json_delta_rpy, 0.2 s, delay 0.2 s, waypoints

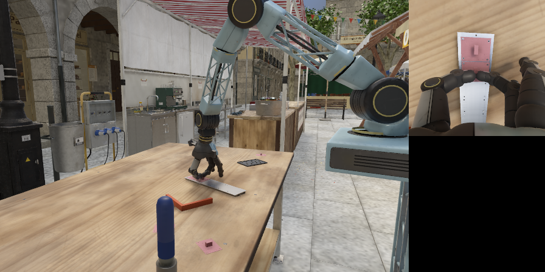R 718 -19 786, 17 -12 -98, -27 -96 7, 0, tips 0 -15 158, 30 98 175, 0 9 161, -30 94 176. Base. Camera 82 1012 1177, 51 -84 -16, -86 -52 0

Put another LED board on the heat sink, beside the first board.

{"arm": {"position": {"x": 0.9, "y": -0.3, "z": 0.9}, "thumb": {"thumb_x": 0.0, "thumb_y": 6.8, "thumb_z": -4.1}, "index": {"index_x": 0.0, "index_y": -0.1, "index_z": 0.0}, "middle": {"middle_x": 0.0, "middle_y": -9.8, "middle_z": -6.6}, "ring": {"ring_x": 0.0, "ring_y": 0.1, "ring_z": -0.1}}, "base": {"forward": 0.4, "left": 0.0, "turn_left": 0.0}}
